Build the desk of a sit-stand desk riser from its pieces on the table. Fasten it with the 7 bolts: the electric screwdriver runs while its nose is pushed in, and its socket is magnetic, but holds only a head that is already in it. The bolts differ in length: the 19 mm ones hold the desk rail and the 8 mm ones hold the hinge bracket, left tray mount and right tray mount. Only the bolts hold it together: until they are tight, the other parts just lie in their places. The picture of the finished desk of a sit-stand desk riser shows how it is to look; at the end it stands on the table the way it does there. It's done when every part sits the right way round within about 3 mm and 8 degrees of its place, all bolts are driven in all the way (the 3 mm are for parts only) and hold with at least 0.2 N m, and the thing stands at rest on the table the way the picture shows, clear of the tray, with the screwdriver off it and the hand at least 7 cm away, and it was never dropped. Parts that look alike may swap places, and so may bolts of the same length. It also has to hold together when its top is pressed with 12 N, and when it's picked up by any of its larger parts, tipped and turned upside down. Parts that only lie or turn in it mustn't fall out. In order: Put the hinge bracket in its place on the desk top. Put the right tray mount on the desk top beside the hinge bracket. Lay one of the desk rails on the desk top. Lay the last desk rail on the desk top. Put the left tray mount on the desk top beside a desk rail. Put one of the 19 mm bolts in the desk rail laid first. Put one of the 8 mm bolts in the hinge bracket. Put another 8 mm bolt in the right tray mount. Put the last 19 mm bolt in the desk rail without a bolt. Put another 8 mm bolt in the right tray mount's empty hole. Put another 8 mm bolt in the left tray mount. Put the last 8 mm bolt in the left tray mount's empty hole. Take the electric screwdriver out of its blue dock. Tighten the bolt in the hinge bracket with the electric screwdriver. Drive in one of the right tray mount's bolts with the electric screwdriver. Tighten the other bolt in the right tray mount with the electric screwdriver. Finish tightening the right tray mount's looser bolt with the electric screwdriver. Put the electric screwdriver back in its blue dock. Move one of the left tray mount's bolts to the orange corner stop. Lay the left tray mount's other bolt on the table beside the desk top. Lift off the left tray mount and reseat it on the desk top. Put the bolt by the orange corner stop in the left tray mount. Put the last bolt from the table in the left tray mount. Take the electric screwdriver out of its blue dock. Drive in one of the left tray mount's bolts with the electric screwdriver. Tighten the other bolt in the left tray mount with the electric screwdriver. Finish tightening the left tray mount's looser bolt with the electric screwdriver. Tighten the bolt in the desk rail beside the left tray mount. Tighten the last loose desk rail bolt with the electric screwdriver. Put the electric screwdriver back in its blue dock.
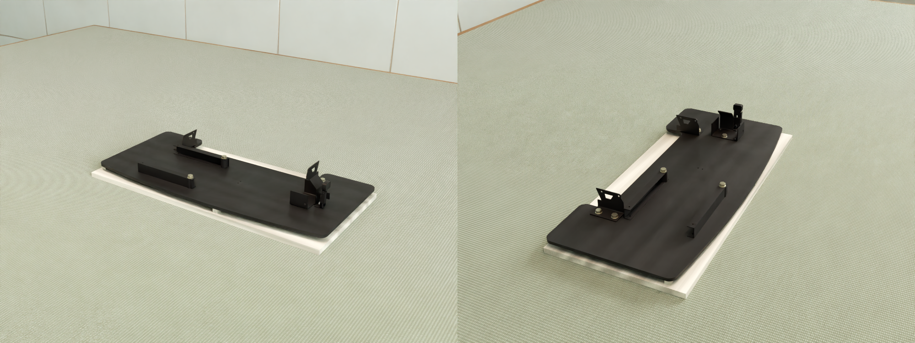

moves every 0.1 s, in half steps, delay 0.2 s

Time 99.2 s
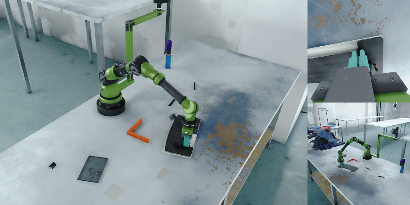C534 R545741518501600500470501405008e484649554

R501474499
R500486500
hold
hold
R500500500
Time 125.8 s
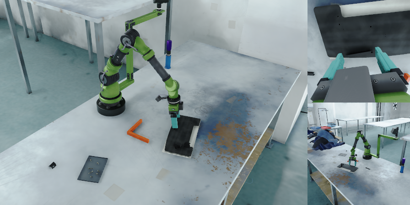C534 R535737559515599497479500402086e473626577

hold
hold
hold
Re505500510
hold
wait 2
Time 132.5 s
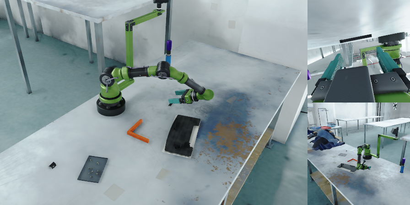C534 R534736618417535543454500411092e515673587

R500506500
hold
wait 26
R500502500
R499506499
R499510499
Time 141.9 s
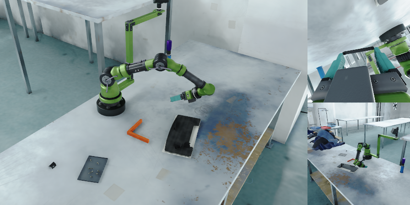C534 R537730606427556540436467430080e512662588

R519498447432560497500
R519498447438564497500
R516498447442568498500
R516498447445572501500
R518498446448574504500
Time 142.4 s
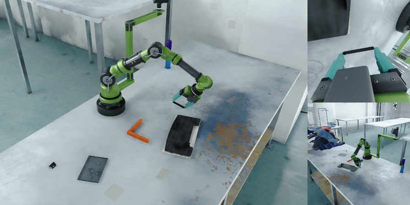C534 R542728590450581530416446505080e505648595

R518498446451576506500
R518500446455580507500
R519502444456582509500
R520504443455582510500
R520506440457584512500
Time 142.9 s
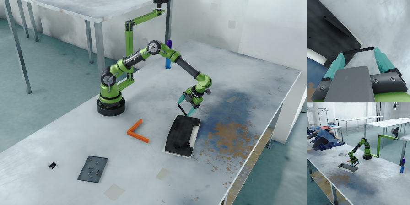C534 R547728575464591520453463580080e504646599

R521510433461580510500
R521518430466570510500
R517536440478548507500
R512548457486526503500
R508540477493512502500
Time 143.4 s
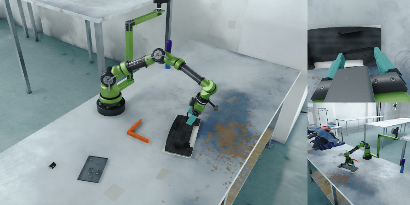C534 R552731557466593512523496597080e511657596

R502526491
R499516499
R499510501
hold
hold
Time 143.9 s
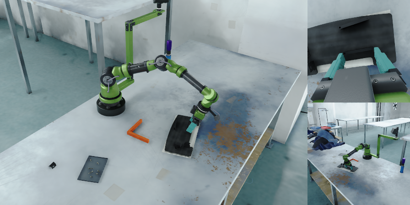C534 R554740553466593511531500595080e514666592

hold
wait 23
R500504500
R500506500
R500506500
R500506500
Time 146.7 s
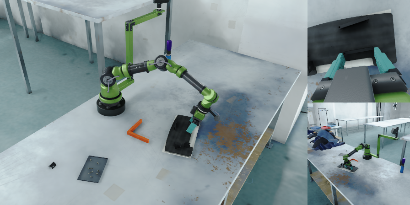C534 R554741553465593511530500595080e514666593

hold
hold
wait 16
R499500501500500500514
R499500501500500500505
R500500500
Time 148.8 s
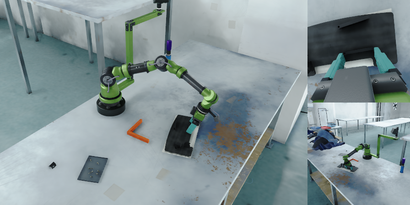C534 R554741553466593511530500595080e514666592

hold
hold
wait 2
R500496500
R500488500
R500476500
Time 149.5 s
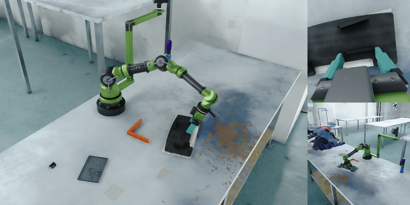C534 R553741553466593511530500595085e514666593

R500472500
R500476500
R500484500
R500492500
hold
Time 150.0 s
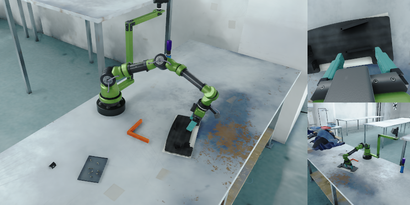C534 R553736553466593511530500595085e513664593

hold
hold
Re497494494
hold
hold
hold
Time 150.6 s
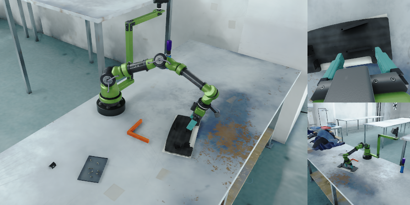C534 R553735553466593511530500595085e513663592

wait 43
R500498500500500500460
R499492499500500500460
R497484497500500500460
R487468493
R473452488503500500500
R450452481507500504468
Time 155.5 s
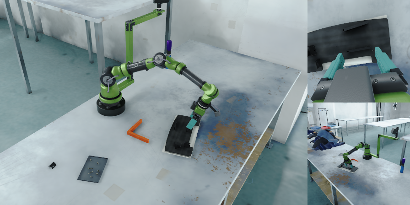C534 R553732553466593511530500595077e512661592

R428460472510502507500
R414474464513502509500
R408484461519502512500
R405492461523502513500
R404494463526502516500
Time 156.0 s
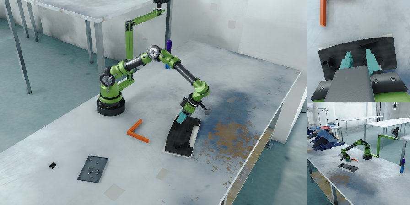C534 R535722545461590520532493595038e506651590

R402496464529502519500
R402498464531502520500
R404500463528500520500
R405500464526500519500
R404500466523500519500
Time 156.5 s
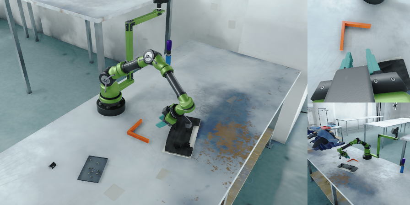C534 R508721535449574543536474590038e501650575

R402500464519500518500
R404502463516500515500
R404502460515500514500
R402502459509498514500
R404502460505498513500
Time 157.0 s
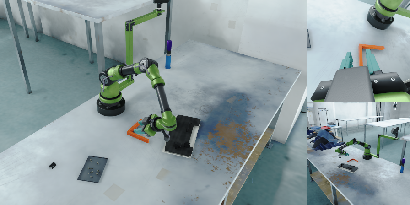C534 R481721525439556556541463583038e496654561

R402502462502498510500
R404502463498498509500
R404500463492500506500
R404500463489500506500
R406500460485498505500
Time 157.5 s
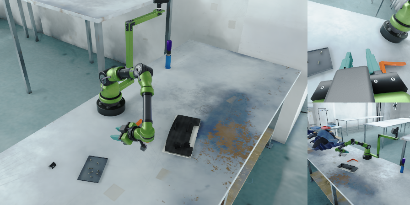C534 R454721515433548557544465582038e489658552

R408500458482498502500
R405500459480500501500
R405502461477500501500
R404502463477500501500
R404502463479500499500
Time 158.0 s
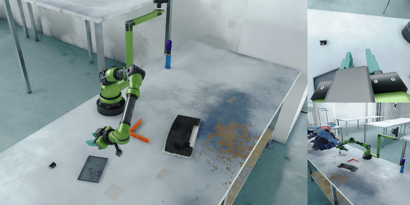C534 R427722504432554549546479587038e480657545

R404502463479500499500
R405502464482500499500
R406508463486500501500e444508473
R412520463489500500500
R421538468493500499500
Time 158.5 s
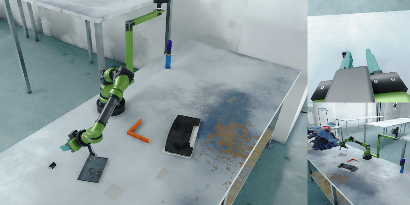C534 R398723493432563538547497588038e464657537

R437554474496500499500
R464544486
R488524495
R501512499
R501508499
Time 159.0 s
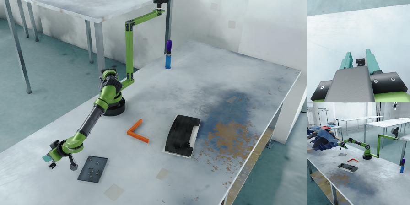C534 R383732488433564536547500588038e455665531

R501506499
hold
hold
hold
hold
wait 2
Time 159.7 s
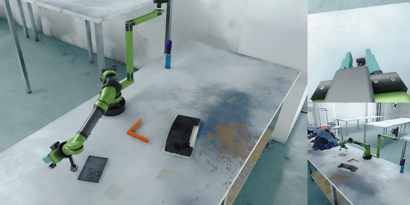C534 R384734487432564536547500588038e454666531

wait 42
R500506500
R500512500
R501526499
R501536499
R500534500
R500524500
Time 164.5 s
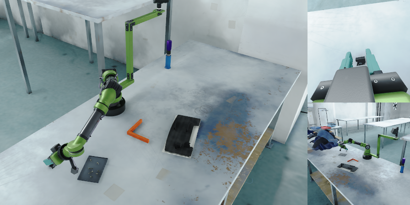C534 R384738487433564536547500588038e454668530

R500516500
R500508500499500499462
R500504500
hold
hold
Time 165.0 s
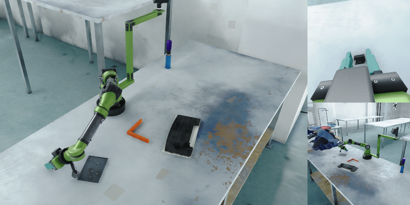C534 R384743487433565536547500588038e454671529

hold
hold
hold
hold
hold
hold
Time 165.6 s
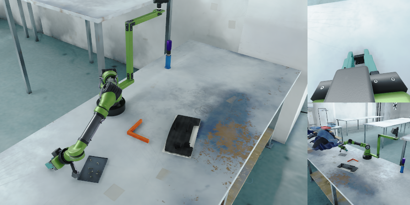C534 R384743487433565536547500588029e454671529

hold
hold
hold
Re520516499
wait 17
R500494500
R500486500
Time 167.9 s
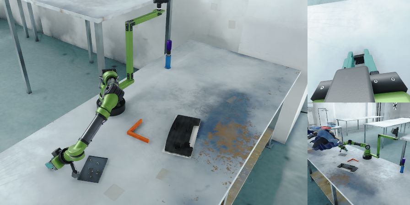C534 R384743487433565535547500588029e456673529

R503472500501498501500
R513458504503496500500
R540448515510492495500
R563446529519484491500
R581460534532472483500
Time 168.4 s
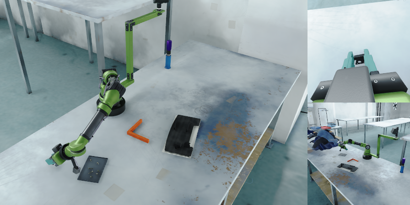C534 R386736488432565535545498589029e458669530

R586478536543462477500
R589490539551454471500
R591498540560446468500
R594500540564442466500
R594502540564440463500
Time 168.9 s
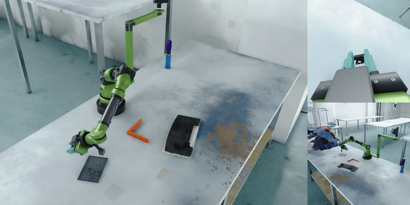C534 R409728497433566536508459591029e469654540

R592502542565440462500
R592500542565440462500
R592500542564440463500
R591500540564440463500
R592500539564440463500
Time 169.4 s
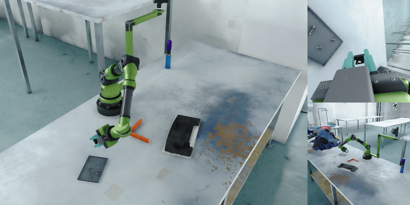C534 R435728509435566537445425538029e474645550

R592498539562440462500
R591500540562440462500
R591502540561440464500
R591502537557442465500
R591506537552448467500
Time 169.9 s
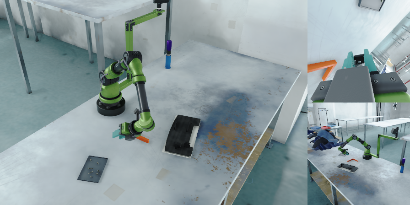C534 R460728520436566539424452457029e477642555

R588514537543458474500
R581524536532470480500
R568540530521480486500
R550548519512488492500e521536484
R529540510
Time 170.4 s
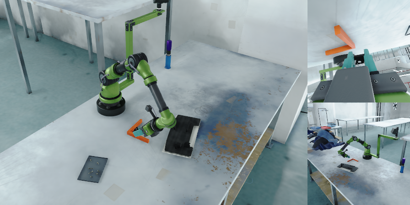C534 R484732530437566540443495418029e483646556

R509526502501500499500
R501514501
R499508501
R499502501499500499500
R500500500
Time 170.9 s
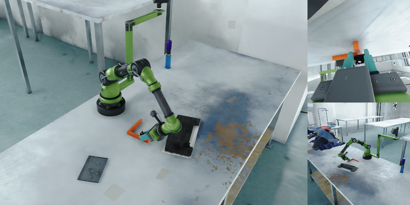C534 R489740532437566540446500416029e486652553

hold
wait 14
R500500500500500500509
hold
R500502500
R501504499
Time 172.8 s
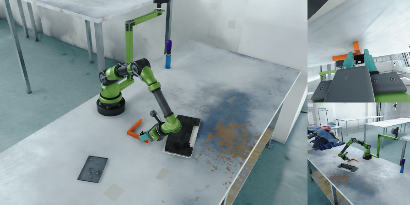C534 R489740532437567540446500416029e486652553

R503506497
R503506500
R503508500
R503510500
R500510500
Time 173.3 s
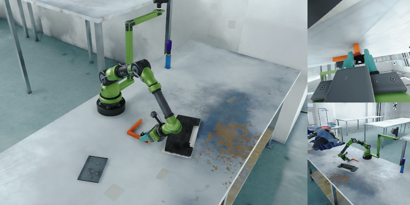C534 R490741531437567540446499416029e487653553

R500506500
R500504500
hold
hold
hold
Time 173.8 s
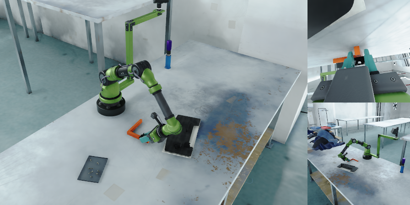C534 R490743531437566540446500416029e487654552

hold
hold
hold
R500502500500500500515
R500502500500500500505
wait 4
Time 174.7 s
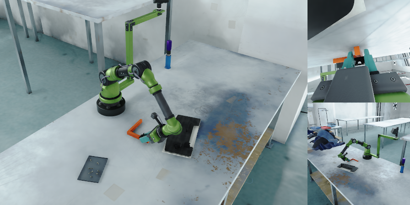C534 R490743531437566540446499416035e487654552

hold
R500496500
R500490500
R500478500
R500464500
R500452500
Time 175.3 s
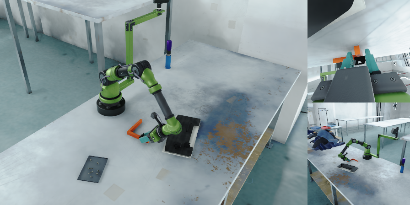C534 R490742531437566540446500416034e487654553

R500448500
R500458500
R501472501
R501486501
R500496500
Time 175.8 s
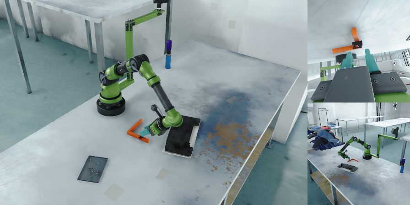C534 R490730531437567540446500416034e485647556

hold
hold
Re509502508
hold
hold
hold
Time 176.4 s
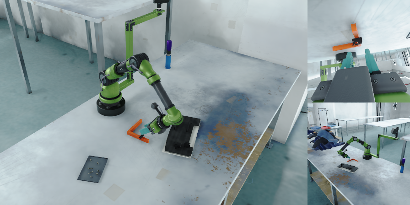C534 R490729531437566540446500416034e485647557

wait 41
R500500500501500499492
R500498500501498496500
R499496501502494491500
R496496499510476474500
R493498499518456454500
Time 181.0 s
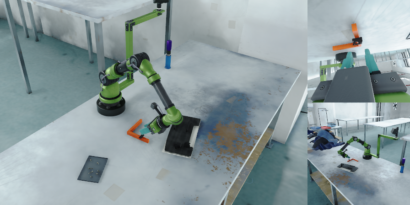C534 R490728531438568540447501415027e485646558

R496500502520444443500
R499504501517436440500
R500506500513430441500
R500508500508428444500
R500508500502426450500
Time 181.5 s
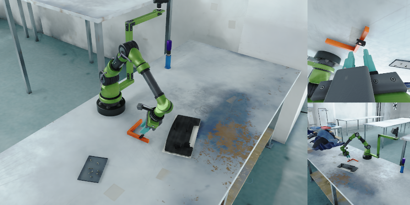C534 R489729532459587526500529404026e472634562

R500508500497424453500
R500510500493420455500
R500512500488422459500
R500514497489446474500
R500516497492474488500
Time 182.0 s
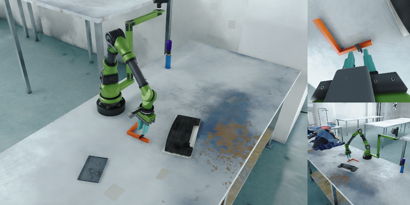C534 R489731532491599506574511434026e457623571

R500514500
R500510500
R500506500
hold
hold
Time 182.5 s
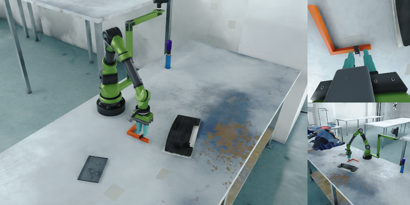C534 R489735532499600500586501449026e453622572

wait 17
R500500500501500499483
hold
hold
R501502499
hold
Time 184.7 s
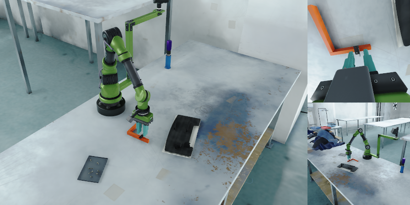C534 R489735532500600501586501448019e453622572

R500500500
hold
R500502500
R501508499
R501518499
R500524500
R500520500
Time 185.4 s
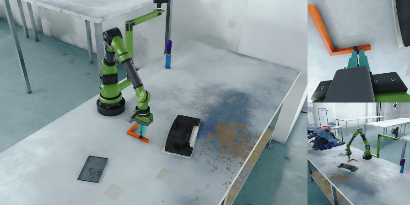C534 R489736531500600501586501448009e453622571

R500512500500500500491
hold
hold
hold
hold
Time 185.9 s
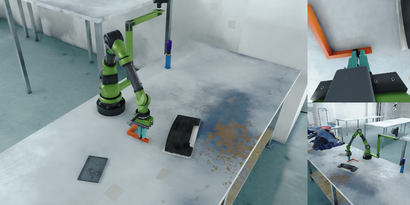C534 R489740531500600501586501448009e455624568

hold
hold
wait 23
R500494500
R501486501
R507470504
